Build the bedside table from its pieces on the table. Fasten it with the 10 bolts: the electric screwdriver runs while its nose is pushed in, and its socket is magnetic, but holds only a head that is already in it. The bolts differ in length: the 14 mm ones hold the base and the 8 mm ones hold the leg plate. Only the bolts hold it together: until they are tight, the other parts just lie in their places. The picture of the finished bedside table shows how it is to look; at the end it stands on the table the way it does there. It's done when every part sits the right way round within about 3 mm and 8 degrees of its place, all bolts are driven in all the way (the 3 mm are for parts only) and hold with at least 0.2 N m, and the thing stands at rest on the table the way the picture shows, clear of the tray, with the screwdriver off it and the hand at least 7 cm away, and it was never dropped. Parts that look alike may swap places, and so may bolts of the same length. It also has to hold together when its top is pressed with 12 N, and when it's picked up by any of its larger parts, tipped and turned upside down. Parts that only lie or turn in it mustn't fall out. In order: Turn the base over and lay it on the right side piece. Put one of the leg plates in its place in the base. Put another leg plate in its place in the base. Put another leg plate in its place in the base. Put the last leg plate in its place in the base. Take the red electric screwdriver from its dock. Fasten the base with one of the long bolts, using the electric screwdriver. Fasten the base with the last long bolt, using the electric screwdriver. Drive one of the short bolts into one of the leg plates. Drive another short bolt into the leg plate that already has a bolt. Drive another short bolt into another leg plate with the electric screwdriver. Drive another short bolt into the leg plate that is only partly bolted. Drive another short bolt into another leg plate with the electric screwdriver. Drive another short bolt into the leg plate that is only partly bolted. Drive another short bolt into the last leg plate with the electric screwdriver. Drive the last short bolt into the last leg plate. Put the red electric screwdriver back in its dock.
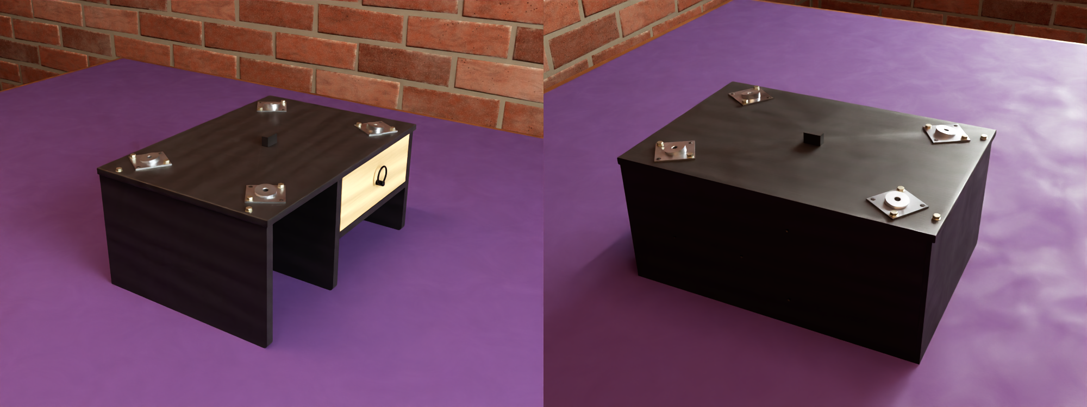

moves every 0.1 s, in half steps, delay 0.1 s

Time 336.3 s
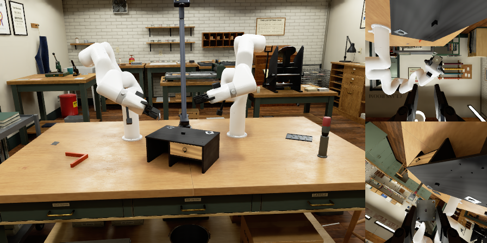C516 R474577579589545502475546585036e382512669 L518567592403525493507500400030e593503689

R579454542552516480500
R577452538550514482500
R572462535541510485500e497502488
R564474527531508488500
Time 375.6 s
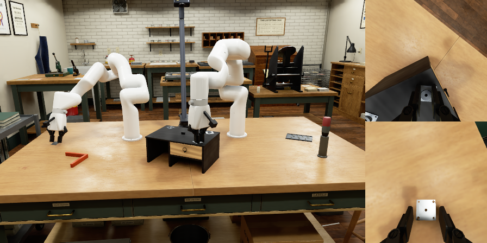C516 R308639650490594466404500527047e389531721 L520605555500600499421500439019e565513648

R500500500500500500460
R500500500500500500463
hold
hold
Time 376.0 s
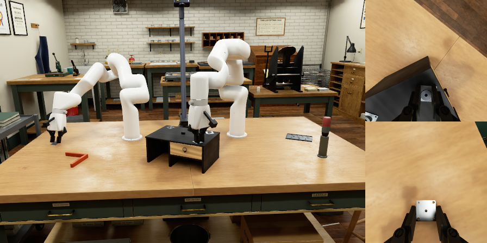C516 R308639649490594466404500527037e389531721 L520605555500600499421500439019e565513648

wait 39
L500504502
L500502500500500500514
L500502500500500500509
hold
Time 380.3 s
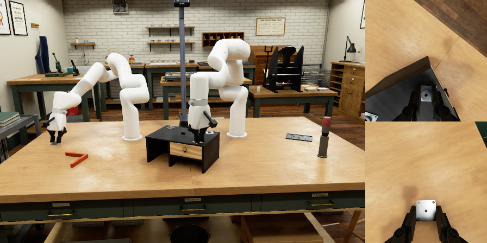C516 R308639649490594466404500527036e388531721 L520605555500600499421500439019e565513648

hold
hold
R500494500 L500494500
R502484500 L500486500
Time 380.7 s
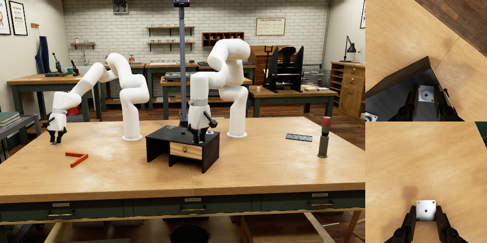C516 R308639649490594466404500527036e388531721 L520605555500600499421500439028e565513648

R510472495502504496500 L500474500500502504500
R525464486503510488500 L500464506501504510505
R546462473505518480500 L501460516502510520500
R569464465506526470500 L500458528504518532500
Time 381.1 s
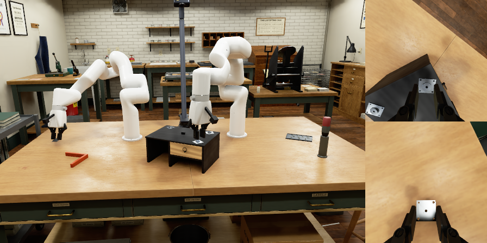C516 R312632647494595468406505533036e392528720 L520599556494600500419496441028e566511649

R578468454509528467500 L501462534505524542500
R578470448509530465500 L501466540504526550497
R573470433511530467500 L505466542502528556500
R561470428512530469500 L507468541498526556500
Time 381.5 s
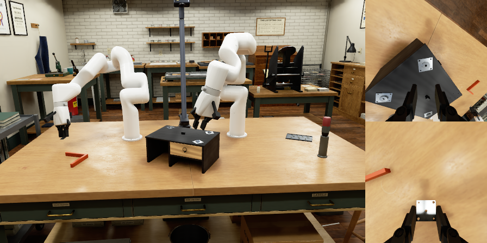C516 R329625637511596474419524554036e396520713 L520590564463593506416469456033e574506657

R556470418514528471500 L507468541496524556500
R550472416514526471500e468484447 L503466542496524558500
R555472412516526471500 L505466542492522560500
R556476422518528473500 L505466542490520557500
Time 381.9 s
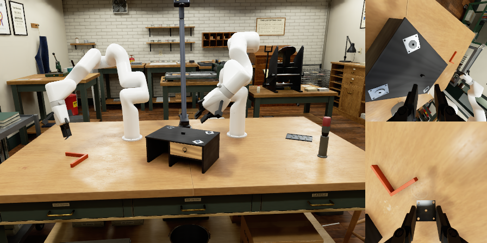C516 R343618617529594481442533575036e390514699 L521582574426566513433430475030e581504665

R564474423518526475500 L505464542488518559500
R567474429520526475500 L507464541488516559500
R571472431522526474500e483494453 L507462541485512561500
R573470433522526476500 L507464539486508559500
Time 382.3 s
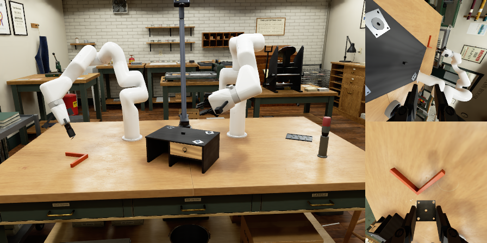C516 R356613602542590487462530587036e388512689 L523575582409537517461409488030e583503666

R579470436522526476500 L501468536486508553500
R582472444524522476500 L494474530489506543500
R588470450528524476500 L486484525494504532500
R590466453528524478500 L481492515497502518500
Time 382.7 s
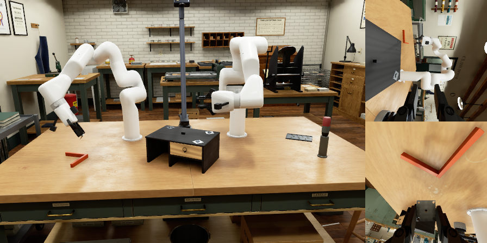C516 R377606588558582495487515598036e385510677 L522568590402503519497400500030e584504663

R593468459528522478500 L479496510
R593472467530520478500 L483498507
R596472471532520478500 L492500501
R600470477532520480500
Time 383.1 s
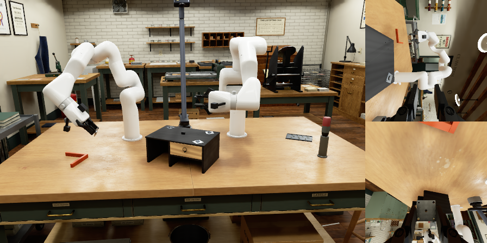C516 R395600580568573502502496600036e386510671 L519568591402500520500400500030e584504663

R598470483532518480500
R599470487534516480500 L500500500
R597472493535516483500
R598474501535516483500
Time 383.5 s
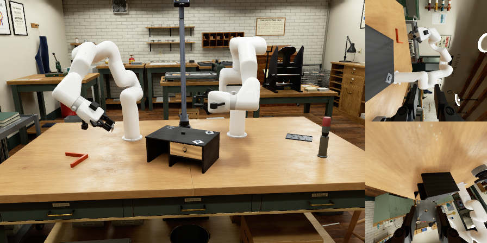C516 R417593576578561509513469594036e388509666 L518568591402500520500400500030e584504663

R598474507535514483500
R598474509535512483500
R599472515537512485500
R593472521537510485500
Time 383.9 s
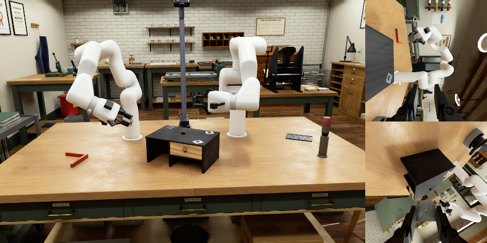C516 R439587578586547516516442580036e391508663 L518568591402500520500400500030e584504663

R590472527537508485500
R592472535539508487500
R593470537539506487500
R588470533539506487500e504498500
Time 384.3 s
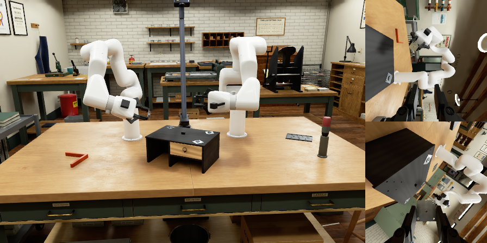C516 R459581585592533523514420559036e396506662 L518568591402500520500400500030e584504663

R592470527541504487500
R591470515543502487500
R592470503545500487500e523500458
R593466491545500489500
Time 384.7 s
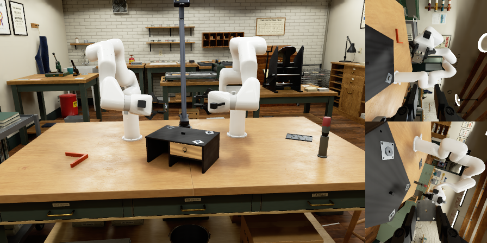C516 R482573589594513530506403525036e401505657 L518568591402500520500400500030e584504663

R585474486539500491500
R577480492531498492500
R558490496520502496500
R548494506
